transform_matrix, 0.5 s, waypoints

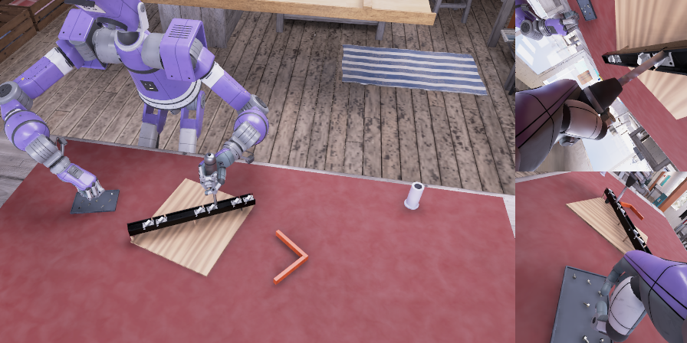R 504 -40 41, -1 -1 -100, 10 100 -1, 3, tips 17 34 106, 18 61 107, 6 43 74, -10 40 66. L 530 395 177, 96 20 -19, -17 97 15, 0, tips 36 -65 102, 19 -35 71, 5 -35 70, -9 -31 66. Base. Camera 1317 710 1082, -70 -15 -70, -21 98 -1
right matrix: -0.995 0.096 -0.012 0.504 0.096 0.995 -0.013 -0.040 0.011 -0.014 -1.000 0.041; gripper: 0.003; thumb: 0.017 0.034 0.106; index: 0.018 0.061 0.107; middle: 0.006 0.043 0.074; ring: -0.010 0.040 0.066
left matrix: -0.214 -0.172 0.962 0.530 0.111 0.974 0.198 0.395 -0.971 0.149 -0.189 0.177; gripper: 0.000; thumb: 0.036 -0.065 0.102; index: 0.019 -0.035 0.071; middle: 0.005 -0.035 0.070; ring: -0.009 -0.031 0.066
base: 0.000 0.000 0.000

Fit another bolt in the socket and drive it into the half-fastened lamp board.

right gripper: 0.004; thumb: 0.017 0.033 0.106; middle: 0.006 0.043 0.073
left matrix: -0.213 -0.158 0.964 0.532 0.121 0.975 0.186 0.395 -0.970 0.157 -0.188 0.170; thumb: 0.034 -0.073 0.097; index: 0.021 -0.043 0.056; middle: 0.006 -0.042 0.055; ring: -0.010 -0.043 0.052
